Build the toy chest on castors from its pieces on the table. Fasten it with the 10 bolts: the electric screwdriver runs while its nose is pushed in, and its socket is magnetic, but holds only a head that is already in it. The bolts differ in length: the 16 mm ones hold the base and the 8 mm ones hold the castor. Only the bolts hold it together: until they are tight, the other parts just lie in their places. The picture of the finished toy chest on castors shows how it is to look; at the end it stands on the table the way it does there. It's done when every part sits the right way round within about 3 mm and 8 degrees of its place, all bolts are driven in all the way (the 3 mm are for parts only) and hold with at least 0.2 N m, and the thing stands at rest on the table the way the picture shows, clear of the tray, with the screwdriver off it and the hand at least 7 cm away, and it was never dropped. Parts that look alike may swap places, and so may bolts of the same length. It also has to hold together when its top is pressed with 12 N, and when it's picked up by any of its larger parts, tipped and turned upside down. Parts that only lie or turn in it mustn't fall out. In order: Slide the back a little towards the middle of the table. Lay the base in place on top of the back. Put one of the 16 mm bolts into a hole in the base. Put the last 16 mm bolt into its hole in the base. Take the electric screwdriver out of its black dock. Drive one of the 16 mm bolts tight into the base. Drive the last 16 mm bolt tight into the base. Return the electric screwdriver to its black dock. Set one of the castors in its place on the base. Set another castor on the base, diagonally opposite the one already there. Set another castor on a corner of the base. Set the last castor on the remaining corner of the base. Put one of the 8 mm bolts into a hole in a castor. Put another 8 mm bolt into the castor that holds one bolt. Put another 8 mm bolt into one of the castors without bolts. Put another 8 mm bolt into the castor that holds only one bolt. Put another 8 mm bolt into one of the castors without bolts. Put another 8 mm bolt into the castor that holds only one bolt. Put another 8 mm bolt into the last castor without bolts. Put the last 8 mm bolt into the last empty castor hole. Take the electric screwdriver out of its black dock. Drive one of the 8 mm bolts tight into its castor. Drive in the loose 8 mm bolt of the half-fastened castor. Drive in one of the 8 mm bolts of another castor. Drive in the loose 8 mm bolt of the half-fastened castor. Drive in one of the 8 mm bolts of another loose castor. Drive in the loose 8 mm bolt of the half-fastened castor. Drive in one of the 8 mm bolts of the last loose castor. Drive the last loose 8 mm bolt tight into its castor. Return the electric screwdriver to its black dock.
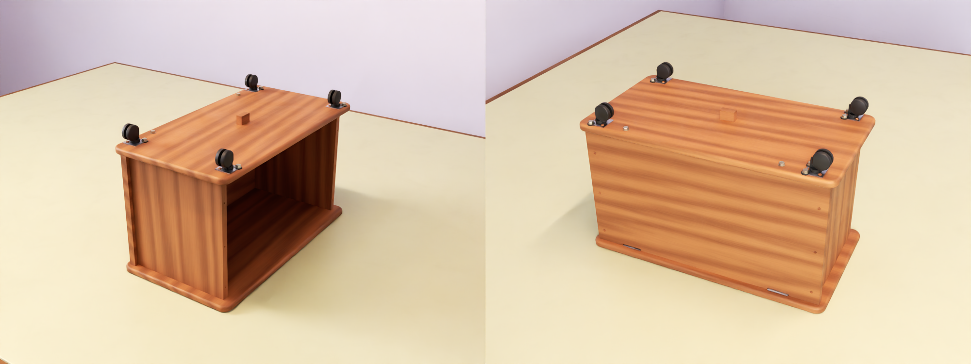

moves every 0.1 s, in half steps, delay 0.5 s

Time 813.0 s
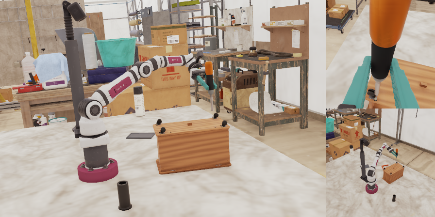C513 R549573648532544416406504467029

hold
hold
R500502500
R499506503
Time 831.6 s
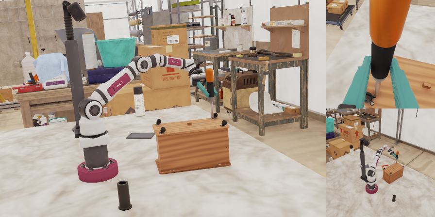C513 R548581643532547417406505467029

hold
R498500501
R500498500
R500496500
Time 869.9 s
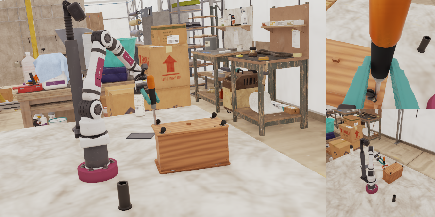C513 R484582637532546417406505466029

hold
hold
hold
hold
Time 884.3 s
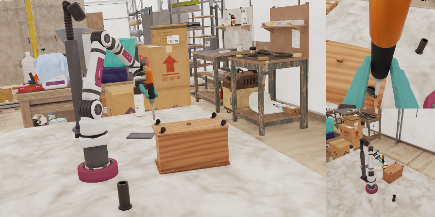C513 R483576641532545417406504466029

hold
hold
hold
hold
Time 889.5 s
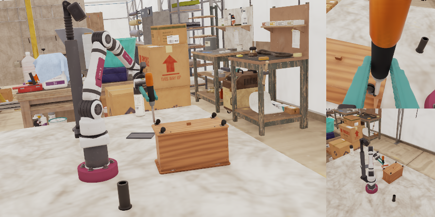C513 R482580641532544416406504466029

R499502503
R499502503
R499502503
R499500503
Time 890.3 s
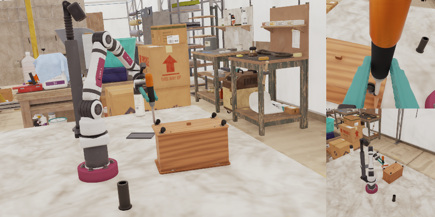C513 R482580642532544416406504466029

R500496500
R500496500
R500490500
R501484497
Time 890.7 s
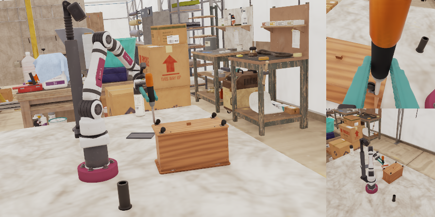C513 R482580642532544416406504466029

R501480494
R504476492
R506476494
R504480495
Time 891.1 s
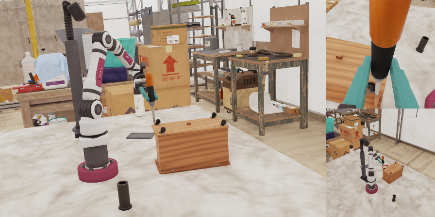C513 R482580642532545417406504466029

R501488497500500500500
hold
hold
hold
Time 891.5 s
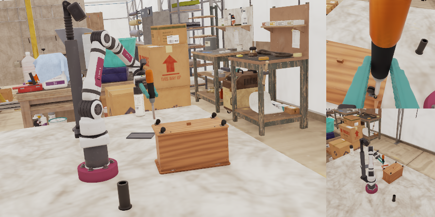C513 R483575641532545417406504466029

hold
hold
hold
hold
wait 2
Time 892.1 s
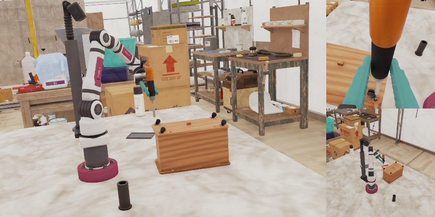C513 R483574640532545417406504466029

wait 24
R500502500
R498506501
R497512502
R495518503
R497522502
R498520501
R498514501
R498508501
hold
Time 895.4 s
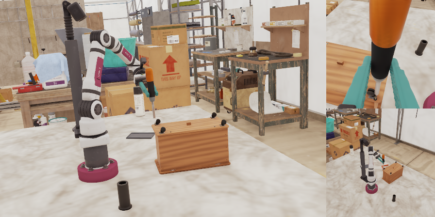C513 R483575641532545417406504466029

hold
hold
hold
hold
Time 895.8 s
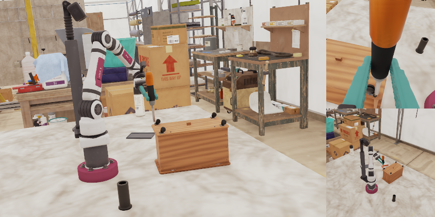C513 R482579641532545417406504466029

hold
hold
R500500500
R501502502
R501502502
R500502500
R500504500
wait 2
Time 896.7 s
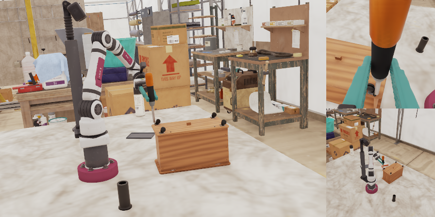C513 R482580641532545417406504466029

R498502501
R499502503
hold
R501502502
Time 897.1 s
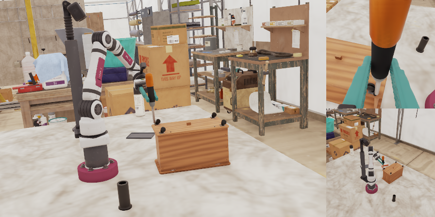C513 R483580641532545417406505466029

R499500503
hold
hold
R499500503
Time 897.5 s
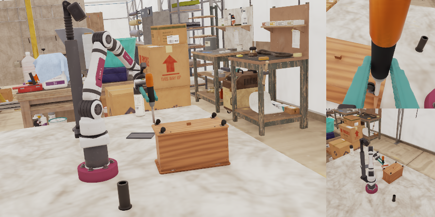C513 R482580642532545416406504466029

R499498503
R500496500
R502492499
R502488499
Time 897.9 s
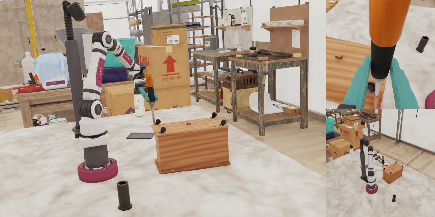C513 R482580642532544416406504466029

R501484497
R502478496
R504476495
R504478495
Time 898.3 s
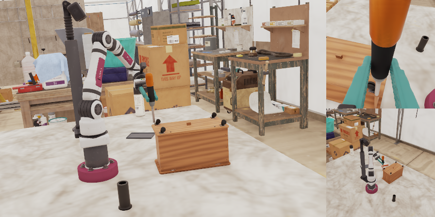C513 R482580642532545417406504466029

R502484496
R502490499
hold
hold
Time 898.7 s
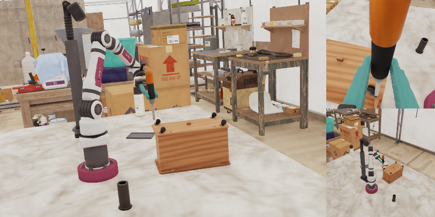C513 R483577642532545417406504466029

hold
hold
hold
hold
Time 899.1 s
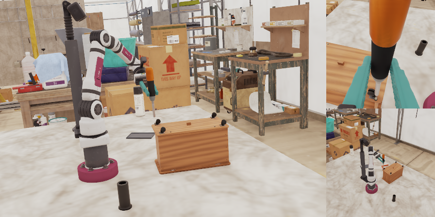C513 R483574641532545417406504466029

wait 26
R500500500
R500504500
R501508502
R499514503
R499516503
R498516501
R498514501
R501512502
R501510502
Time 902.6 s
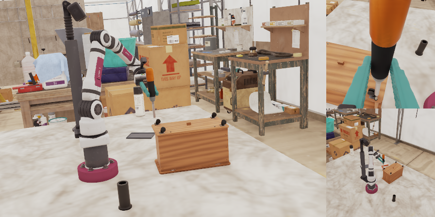C513 R483574641532545417406504466029

R500506500
hold
R500500500
hold
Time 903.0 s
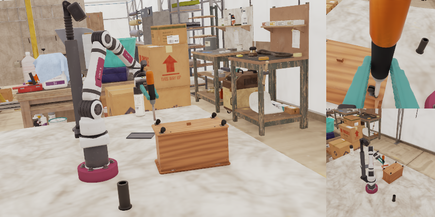C513 R483578641532545417406504466029

hold
hold
hold
hold
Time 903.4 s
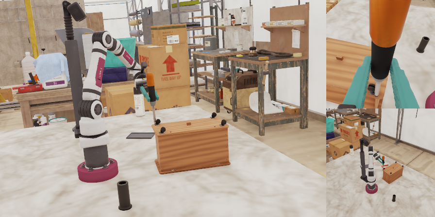C513 R483580641532545417406504466029

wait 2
R500500500
hold
R500502500
R499504498
R499506498
R500504500
R500504500
R500504500
R500504500
R500504500
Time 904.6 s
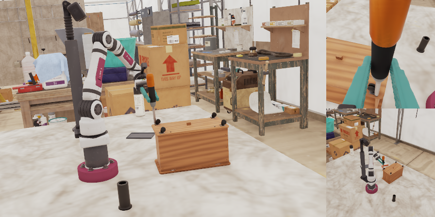C513 R483581641532545417406505466029

hold
hold
hold
hold
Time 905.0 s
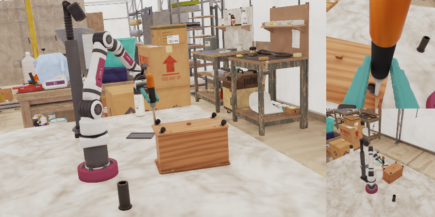C513 R483581641532545417406504466029

hold
hold
hold
hold
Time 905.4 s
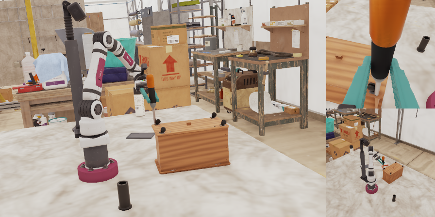C513 R483582641532545417406504466029

hold
hold
hold
R501504497
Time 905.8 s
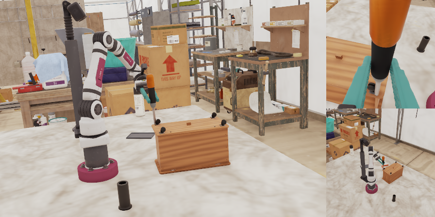C513 R483582641532545417406504466029

hold
hold
hold
R500504500
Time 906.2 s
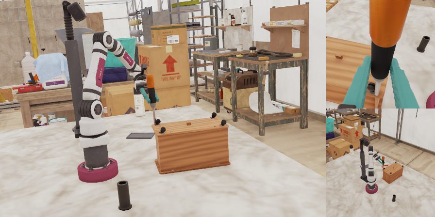C513 R483582641532545417406504466029

hold
hold
hold
R501504497
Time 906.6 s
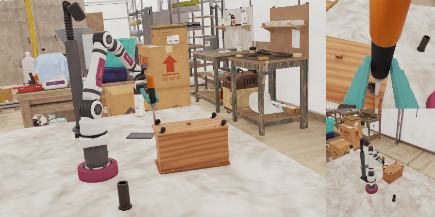C513 R483582641532545417406504466029

hold
R500504500
R500504500
hold
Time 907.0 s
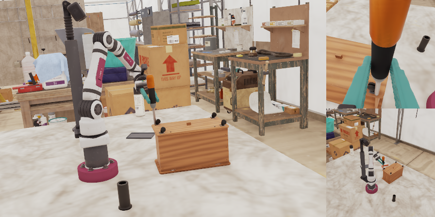C513 R483582641532545417406504466029

hold
hold
R499504498
hold
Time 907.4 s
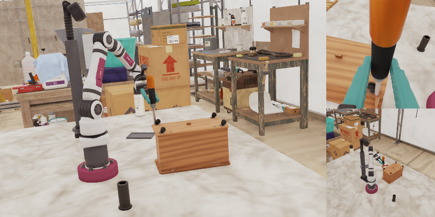C513 R483582641532545417406504466029

hold
R502504499
hold
hold
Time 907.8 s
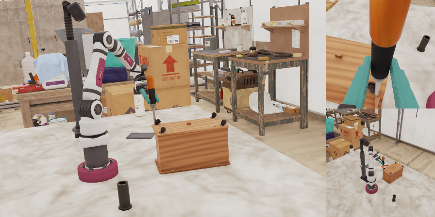C513 R483582641532545417406504466029

R499504498
hold
hold
R499504498
